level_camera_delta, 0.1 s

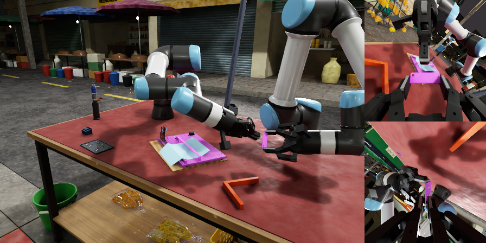R 237 302 786, 86 47 18, -45 56 70, 9. L 302 329 794, -90 15 42, 22 -68 70, 58. Camera 482, 0 31 95, 100 0 0

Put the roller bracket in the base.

R503501501500500500501 L500500500500500500490
